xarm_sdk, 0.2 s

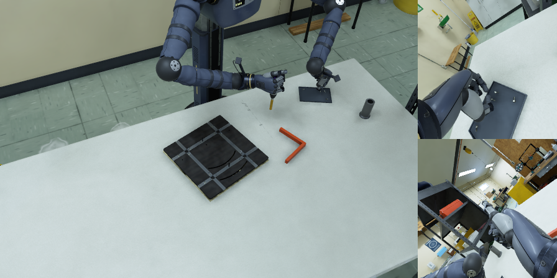R 474 -69 269, 26 96 12, 94 -28 18, 0, tips 64 96 80, 22 34 62, 5 30 59, -12 27 53, -27 39 71. L 474 211 23, 0 2 -100, 18 -98 -2, 1, tips 17 -35 107, 18 -58 108, 6 -43 74, -10 -40 66, -21 -39 59. Base. Camera 1246 -1119 1369, -49 41 -77, 64 77 0
right.set_servo_cartesian([473.8, -69.4, 269.1, 55.7, -77.3, -161.8])
right.set_gripper_position(0)
right.move_thumb(64.4, 95.9, 80.1)
right.move_index(22.1, 34.2, 62.4)
right.move_middle(5.4, 30.3, 58.8)
right.move_ring(-11.5, 26.5, 53.2)
right.move_little(-27.4, 39.3, 71.4)
left.set_servo_cartesian([474.5, 210.9, 23.0, -178.7, -0.5, 10.3])
left.set_gripper_position(7)
left.move_thumb(17.3, -35.0, 106.7)
left.move_index(18.5, -58.4, 108.2)
left.move_middle(6.4, -43.2, 74.2)
left.move_ring(-9.8, -39.9, 66.1)
left.move_little(-21.5, -39.1, 59.5)
base.move(0.0, 0.0, 0.0)

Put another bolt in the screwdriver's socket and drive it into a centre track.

right.set_servo_cartesian([473.7, -68.9, 269.4, 57.0, -77.4, -163.1])
right.move_thumb(64.0, 96.0, 80.1)
right.move_index(21.8, 34.8, 61.5)
right.move_middle(5.3, 32.4, 58.6)
right.move_ring(-10.9, 27.8, 51.3)
right.move_little(-27.7, 39.9, 68.7)
left.set_servo_cartesian([473.3, 211.4, 15.2, -177.2, -0.1, 7.6])
left.set_gripper_position(9)
left.move_thumb(17.3, -34.9, 107.0)
left.move_index(18.4, -58.4, 108.2)
left.move_middle(6.3, -43.3, 73.8)
left.move_ring(-9.8, -39.9, 65.4)
left.move_little(-21.4, -39.1, 59.0)
